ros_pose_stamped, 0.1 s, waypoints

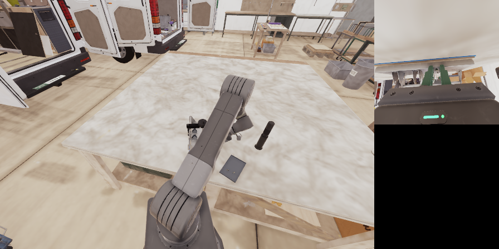R 508 -258 31, 14 78 -61, -98 18 0, 17. Base. Camera -86 -13 736, 73 -10 -68, -13 -99 0
pose: {position: {x: 0.5082, y: -0.2578, z: 0.0308}, orientation: {x: -0.576, y: 0.690, z: 0.282, w: 0.336}}
gripper: {position: 0.0168}
base: {forward: 0.0000, left: 0.0000, turn_left: 0.000}

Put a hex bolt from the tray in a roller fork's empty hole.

pose: {position: {x: 0.5083, y: -0.2581, z: 0.0317}, orientation: {x: -0.579, y: 0.691, z: 0.277, w: 0.334}}
gripper: {position: 0.0093}
base: {forward: 0.0001, left: 0.0002, turn_left: 0.000}
